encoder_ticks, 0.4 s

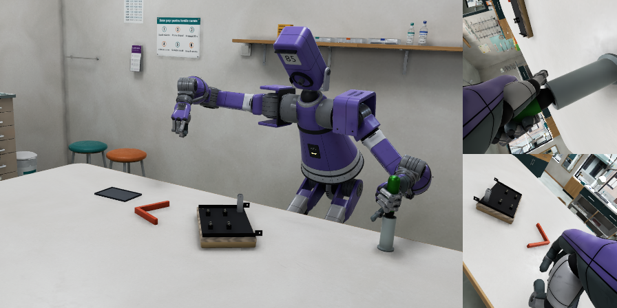R joints 123 82 -74 109 97 -67 -2, 499 -331 964, 0 0 -100, 87 49 1, 6, tips 18 32 106, 18 62 108, 7 43 74, -10 40 66. L joints 24 43 36 108 61 -48 -95, 523 534 887, 71 62 -34, -63 77 9, 0, tips 63 -97 78, 21 -31 71, 5 -28 60, -10 -25 54. Torso joints 312. Base. Camera 1763 924 1324, -76 -61 -23, -63 77 4
3451,2986,1204,3292,3147,1284,2023,6,18,32,106,18,62,108,7,43,74,-10,40,66,2320,2540,2460,3281,2740,1497,971,0,63,-97,78,21,-31,71,5,-28,60,-10,-25,54,312,0,0,2048

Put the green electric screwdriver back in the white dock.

3451,2986,1204,3292,3147,1284,2023,6,18,32,106,18,62,107,6,43,74,-10,40,66,2321,2547,2461,3282,2742,1493,972,0,65,-95,80,21,-31,67,5,-30,57,-11,-27,51,311,0,0,2048
